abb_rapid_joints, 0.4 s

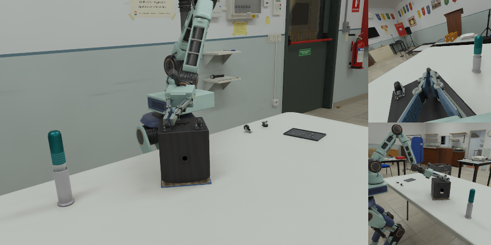R joints -3 34 -35 132 19 -51 13, 513 -370 958, 63 -73 -27, -75 -66 0, 6. Torso joints 279. Base. Camera 1296 -863 1216, -79 55 -28, 58 81 -5
MoveAbsJ [-2.8,34.1,-35.1,132.4,18.7,-50.7,12.6], vmax, fine, tool0;
g_MoveTo 5.9;
Set_torso [279.2];
Set_base [0.0,0.0,0.0];

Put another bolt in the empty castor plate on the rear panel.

MoveAbsJ [-2.7,34.6,-34.9,132.2,18.9,-50.9,12.8], vmax, fine, tool0;
g_MoveTo 0.4;
Set_base [-0.1,0.2,0.0];
